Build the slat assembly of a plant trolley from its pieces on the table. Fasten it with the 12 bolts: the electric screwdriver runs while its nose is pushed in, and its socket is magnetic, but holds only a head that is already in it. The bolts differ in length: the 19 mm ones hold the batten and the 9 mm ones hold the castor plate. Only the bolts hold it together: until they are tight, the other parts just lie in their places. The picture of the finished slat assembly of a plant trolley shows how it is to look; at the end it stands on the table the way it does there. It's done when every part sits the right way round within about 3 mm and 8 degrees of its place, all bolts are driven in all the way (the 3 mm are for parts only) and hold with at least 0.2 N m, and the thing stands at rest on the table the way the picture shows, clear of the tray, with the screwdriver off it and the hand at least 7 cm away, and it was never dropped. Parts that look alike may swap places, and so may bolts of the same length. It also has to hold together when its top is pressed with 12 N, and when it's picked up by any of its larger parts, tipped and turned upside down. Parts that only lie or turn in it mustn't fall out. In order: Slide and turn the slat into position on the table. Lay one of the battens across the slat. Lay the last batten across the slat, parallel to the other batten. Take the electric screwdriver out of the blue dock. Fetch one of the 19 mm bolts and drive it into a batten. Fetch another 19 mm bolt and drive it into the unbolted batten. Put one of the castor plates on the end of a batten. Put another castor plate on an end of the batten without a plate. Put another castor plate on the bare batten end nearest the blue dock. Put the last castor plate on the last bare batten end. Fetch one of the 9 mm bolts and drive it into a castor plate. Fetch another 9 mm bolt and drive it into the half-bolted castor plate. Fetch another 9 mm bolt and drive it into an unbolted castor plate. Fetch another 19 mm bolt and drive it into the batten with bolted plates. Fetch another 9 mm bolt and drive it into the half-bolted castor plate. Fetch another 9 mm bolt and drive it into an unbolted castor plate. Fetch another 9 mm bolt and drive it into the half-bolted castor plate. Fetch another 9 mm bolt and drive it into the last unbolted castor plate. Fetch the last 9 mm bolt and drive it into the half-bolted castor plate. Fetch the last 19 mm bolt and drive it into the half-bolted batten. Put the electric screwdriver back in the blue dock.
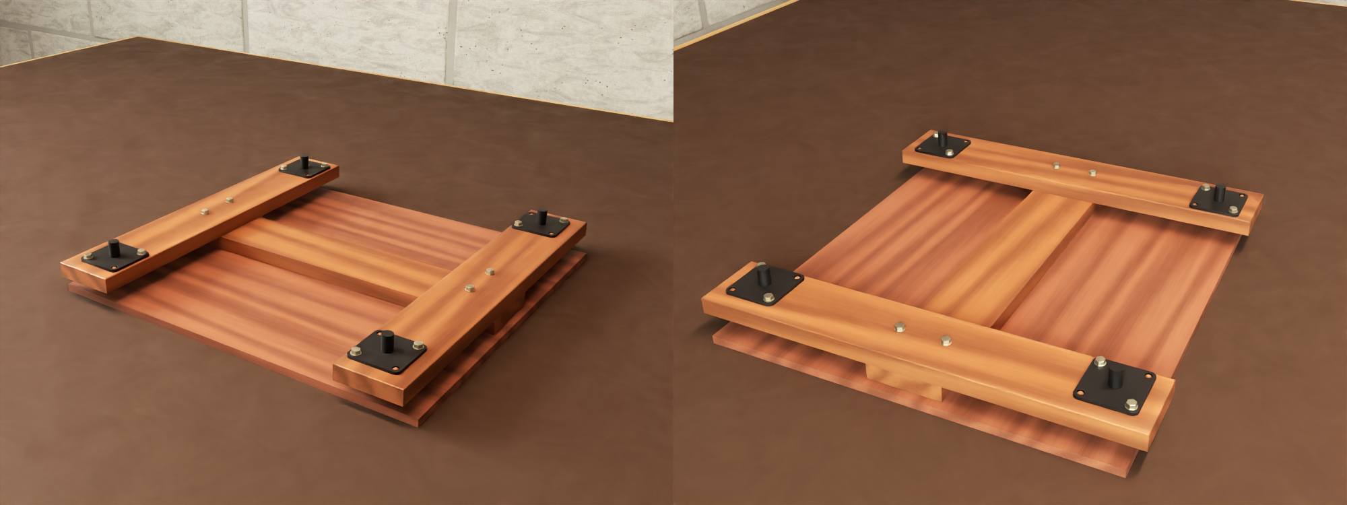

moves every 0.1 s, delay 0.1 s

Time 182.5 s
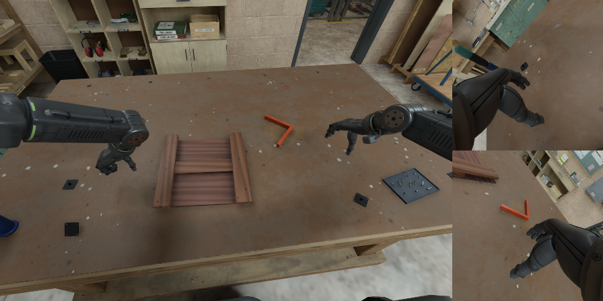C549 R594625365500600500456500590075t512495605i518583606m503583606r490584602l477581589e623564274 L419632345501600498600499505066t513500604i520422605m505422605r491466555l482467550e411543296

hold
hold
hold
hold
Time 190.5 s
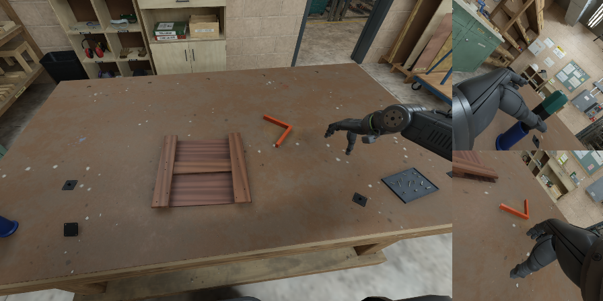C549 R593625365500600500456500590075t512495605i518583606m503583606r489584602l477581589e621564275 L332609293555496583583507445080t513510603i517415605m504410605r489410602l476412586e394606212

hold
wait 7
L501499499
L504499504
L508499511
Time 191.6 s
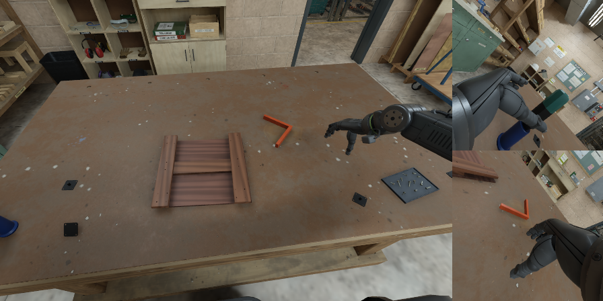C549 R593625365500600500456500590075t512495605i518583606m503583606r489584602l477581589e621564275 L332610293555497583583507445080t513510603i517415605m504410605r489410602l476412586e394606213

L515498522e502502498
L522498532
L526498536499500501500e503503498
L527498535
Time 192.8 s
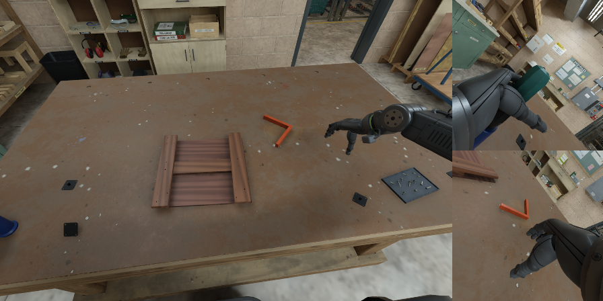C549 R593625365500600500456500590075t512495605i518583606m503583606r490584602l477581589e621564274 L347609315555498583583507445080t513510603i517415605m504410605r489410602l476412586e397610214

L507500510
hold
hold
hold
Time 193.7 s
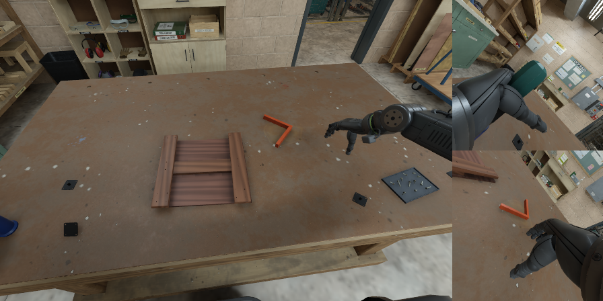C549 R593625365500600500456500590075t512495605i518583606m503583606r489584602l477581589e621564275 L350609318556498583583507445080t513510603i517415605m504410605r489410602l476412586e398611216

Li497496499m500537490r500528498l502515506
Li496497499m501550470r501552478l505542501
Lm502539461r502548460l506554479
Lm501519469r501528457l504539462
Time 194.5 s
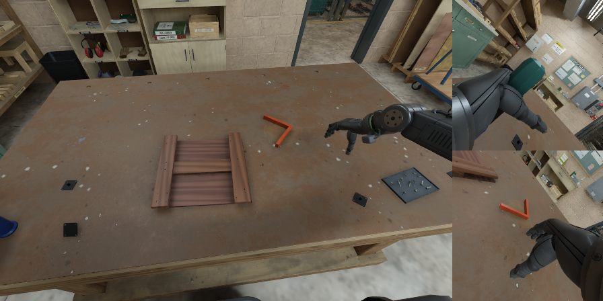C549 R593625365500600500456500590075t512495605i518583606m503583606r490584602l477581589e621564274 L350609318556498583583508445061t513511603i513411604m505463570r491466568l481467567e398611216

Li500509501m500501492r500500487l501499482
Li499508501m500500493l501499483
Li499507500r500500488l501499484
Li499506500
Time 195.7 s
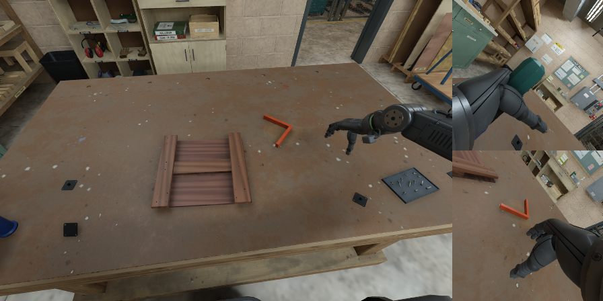C549 R594625365500600500456500590075t512495605i518583606m503583606r489584602l477581589e621564274 L350609318556497583583508444050t513511603i513434605m505463569r491467568l481468566e398611216

Li500505500
Li500505500
Li500504500
Li500504500
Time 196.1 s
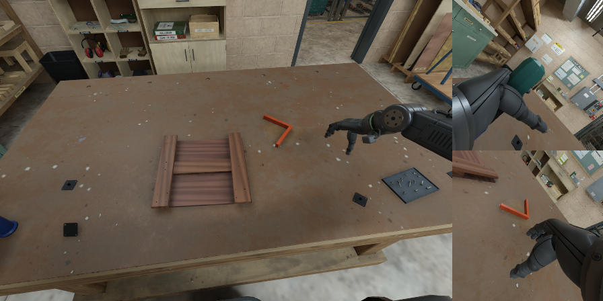C549 R594625365500600500456500590075t512495605i518583606m503583606r490584602l477581589e621564274 L350609318556497583583508444047t513511603i513439605m505463569r491467568l481468566e398611216

Li500504500
Li500504500
Li500504500
Li500504500
Li500505500
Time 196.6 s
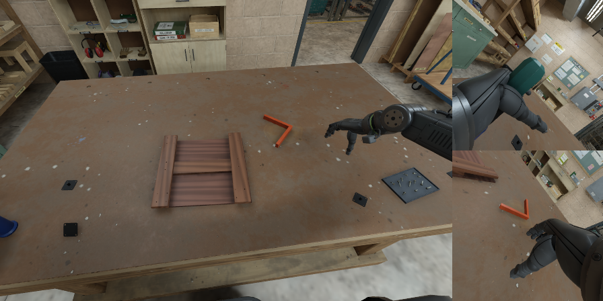C549 R594625365500600500456500590075t512495605i518583606m503583606r490584602l477581589e621564274 L350609318556497583583508444044t513511603i513445605m505463569r491467568l481468566e398611216

Li500505500
Li500505500
Li501505500
Li501505500
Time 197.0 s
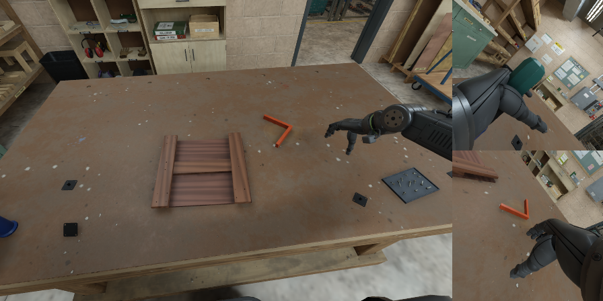C549 R594625365500600500456500590075t512495605i518583606m503583606r489584602l477581589e621564274 L350609318556498583583508444042t513511603i513450605m505463569r491467568l481468566e398611216

Li501505500
Li500505500
Lt500484503i502510496
Lt501464503i505524486
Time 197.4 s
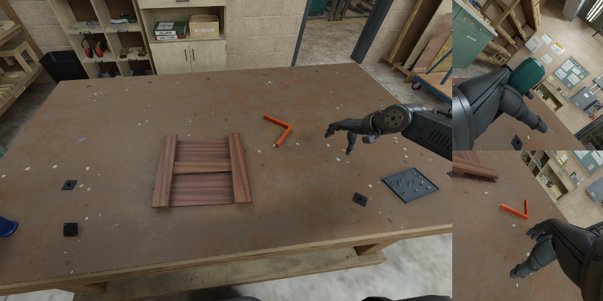C549 R594625365500600500456500590075t512495605i518583606m503583606r490584602l477581589e621564274 L350609318556498583583508444039t513511603i514455606m505463569r491467568l481468566e398611216

Lt502448497i509534472
Lt502453493i507529474
Lt501466492i504518485
Lt501477495i502510495
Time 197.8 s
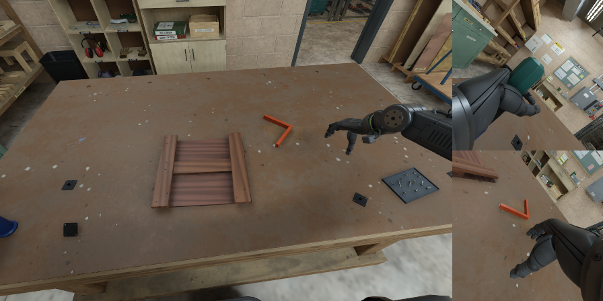C549 R594625365500600500456500590075t512495605i518583606m503583606r489584602l477581589e621564274 L350609318556497583583508444000t514479605i518473594m505464569r491467567l481468566e398611216

Lt501478495
Li502512493
Li503514490
Lt502479494
hold
Lt502478494i503513491
Li503513492
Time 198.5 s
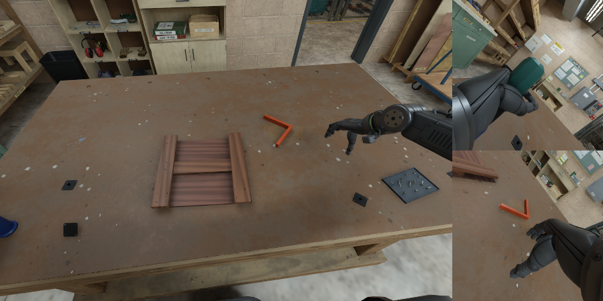C549 R594625365500600500456500590075t512495605i518583606m503583606r489584602l477581589e621564274 L350609318556497583583509444000t514476605i517470598m505463569r491467567l481468566e398611217

L500495499i503512492
L500488500
L500477500
L500467499
L500456499t503478494i503514491
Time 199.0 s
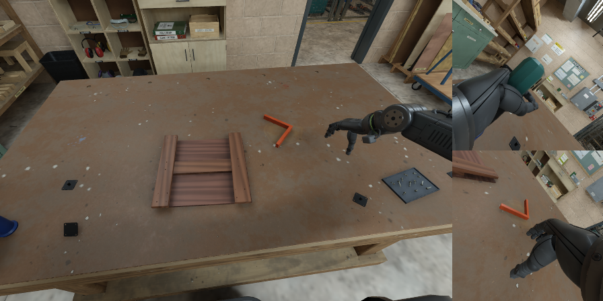C549 R594625365500600500456500590075t512495605i518583606m503583606r490584602l477581589e621564274 L350606318556497583583507445000t514476605i517469598m505464569r491467567l481468566e397610216

L500449499
L500447499i503513492
L500451499
L500460499
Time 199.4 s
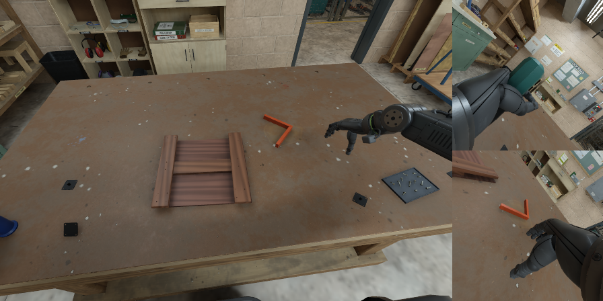C549 R594625365500600500456500590075t512495605i518583606m503583606r490584602l477581589e621564274 L349591318555498583583507445000t515475605i516469599m505464569r491467567l481469566e392603211

L501470499t502478494
L501480499
hold
Li503514491
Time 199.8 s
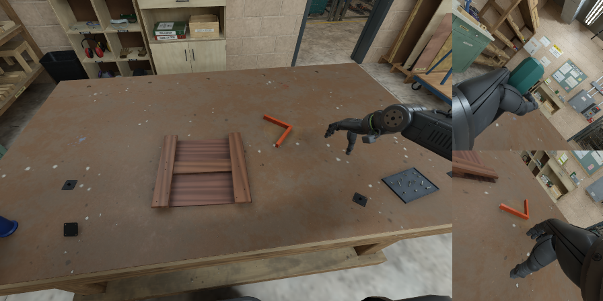C549 R594625365500600500456500590075t512495605i518583606m503583606r490584602l477581589e621564274 L349582318555498583583507445000t514475605i516468599m505464569r491467567l481469566e388597209

hold
hold
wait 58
L502498499499501501500
L507499501498502503500
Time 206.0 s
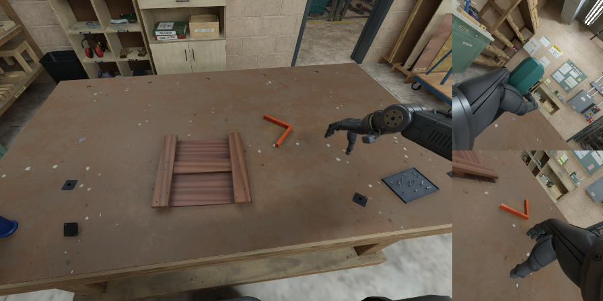C549 R594625365500600500456500590075t512495605i518583606m503583606r489584602l477581589e621564274 L349582318556497583583507445000t514475605i516468599m505464569r491467567l481469566e388597209

L514499505496503506500e494490497
L525498511493505511500
L535496517490507515500
L542496520489509518500
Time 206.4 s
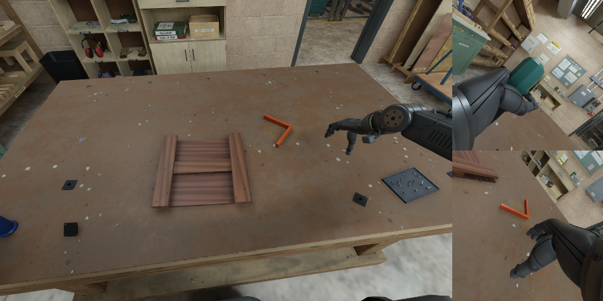C549 R594625365500600500456500590075t512495605i518583606m503583606r490584602l477581589e621564274 L354582321558505581580510441000t514475605i516468599m505464569r491467567l481469566e386595208

L545497521488510519500
L546500520487510520500
L546503519487510520500i503514490
L546505517487510521500
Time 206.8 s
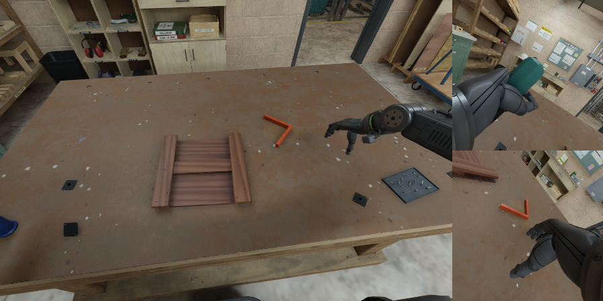C549 R594625365500600500456500590075t512495605i518583606m503583606r490584602l477581589e621564274 L368582327563527573571518432000t514475605i516468599m505464569r491467567l481469566e381584208

L545507516487510521500i503515489e480445515
L545510515487510521500e482444520
L545512514487511520500
L544514513487511520500
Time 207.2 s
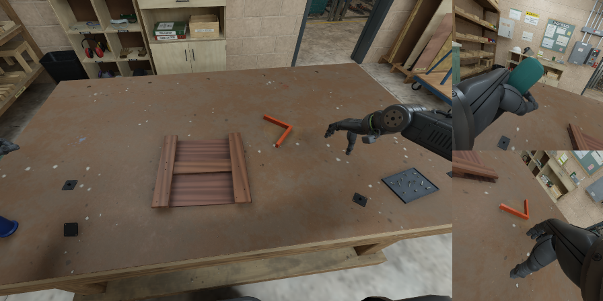C549 R594625365500600500456500590075t512495605i518583606m503583606r489584602l477581589e621564274 L382586332561550561559523423000t514475605i517469598m505464569r491468567l481469565e374568211

L541516511487511520500
L538518509487510521500
L536519507487510521500
L536521505487510521500
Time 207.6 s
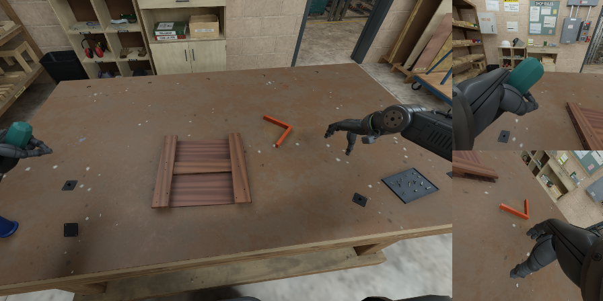C549 R594625365500600500456500590075t512495605i518583606m503583606r490584602l477581589e621564274 L395593335555570546544522413000t514475605i517469598m505464569r491468567l481469565e371559219

L535522504487510521500
L533524503487510521500
L530525502487510521500
L528526500487510521500
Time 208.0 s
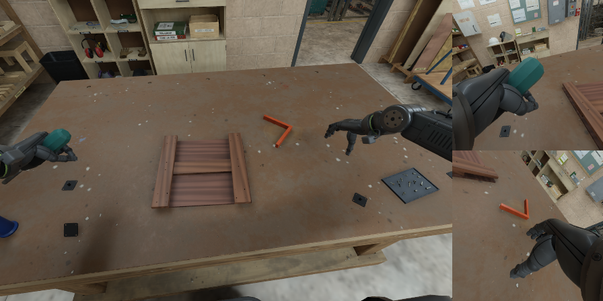C549 R594625365500600500456500590075t512495605i518583606m503583606r490584602l477581589e621564274 L405601336542586530530518406000t514475605i517469598m505464569r491468567l481469565e370555228

L525526498487510521500
L524526496487510521500
L522527495488510520500
L519526495488510519500
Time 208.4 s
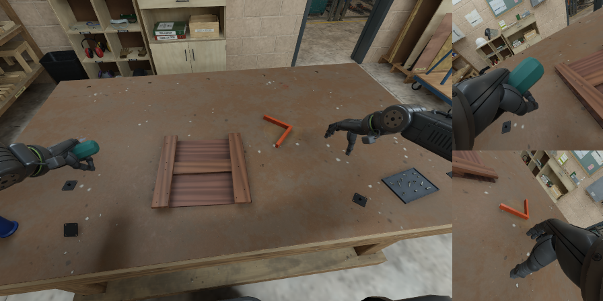C549 R594625365500600500456500590075t512495605i518583606m503583606r489584602l477581589e621564274 L412611335524596514516510402000t514475605i517469598m505464569r491468567l481469565e371552239

L516524496489509518500e507499533
Re499502501 L513519496491507515500
L510513497494505511500e505501521
L506506497496503507500
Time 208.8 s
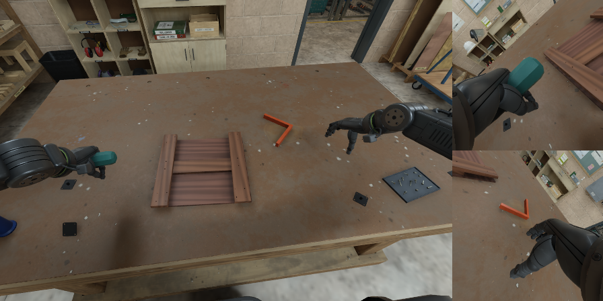C549 R594624365500600500456500590075t512495605i518583606m503583606r490584602l477581589e621564274 L417618333507600502506501400000t514475605i517469598m505464569r491468567l481469565e373550249

L503503498
hold
hold
hold
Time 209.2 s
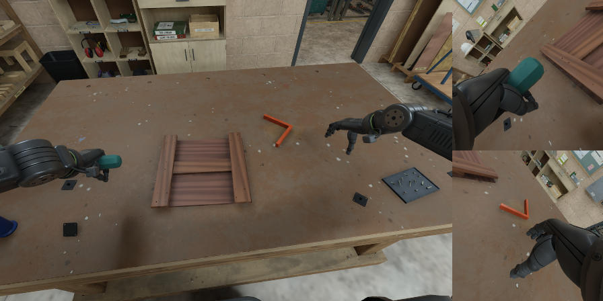C549 R594625365500600500456499590075t512495605i518583606m503583606r489584602l477581589e621564274 L418620333502600499504499400000t514475605i517469598m505464569r491468567l481469565e374550252

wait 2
B500496500
B500487500
B500473500
B500460500
